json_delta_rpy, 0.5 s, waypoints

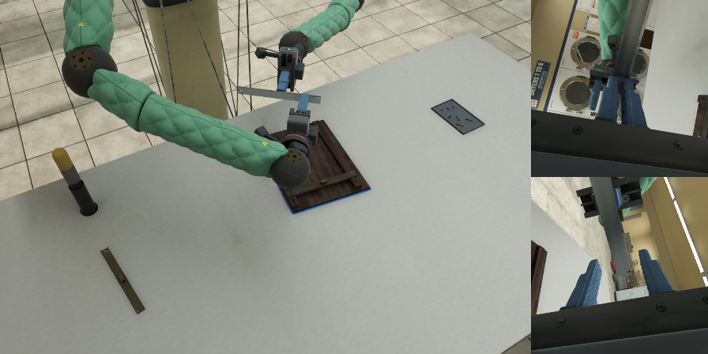R 748 6 269, -77 64 0, 0 0 100, 48. L 666 -12 269, 77 -64 1, 0 -1 -100, 7. Base. Camera 1433 -460 966, -58 30 -76, 47 88 -1

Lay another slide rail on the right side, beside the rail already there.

{"right": {"position": {"x": 37.7, "y": -80.2, "z": -3.5}, "rotation": {"roll": -1.1, "pitch": -0.3, "yaw": 0.0}}, "left": {"position": {"x": 2.8, "y": 15.4, "z": -29.5}, "rotation": {"roll": 9.1, "pitch": 21.8, "yaw": 3.3}, "grip": 0.00}, "base": {"forward": 0.1, "left": 0.0, "turn_left": 0.0}}
